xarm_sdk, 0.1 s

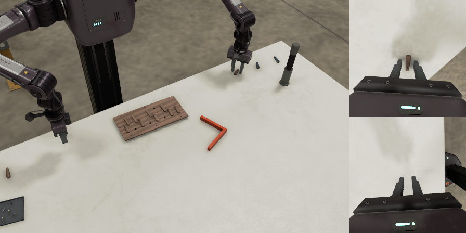R 389 -329 94, -1 0 -100, -98 17 1, 21. L 335 568 16, 0 0 -100, -85 -52 0, 32. Base. Camera 1348 -391 1148, -58 34 -74, 51 86 0
right.set_servo_cartesian([389.0, -329.3, 93.9, 179.7, 0.0, -100.1])
right.set_gripper_position(163)
left.set_servo_cartesian([334.5, 568.0, 16.1, -179.8, -0.1, -58.5])
left.set_gripper_position(247)
base.move(0.0, 0.0, 0.0)

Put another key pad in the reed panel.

right.set_servo_cartesian([388.9, -329.4, 93.9, 179.7, 0.1, -100.1])
left.set_servo_cartesian([334.6, 568.0, 12.1, -179.8, 0.0, -58.5])
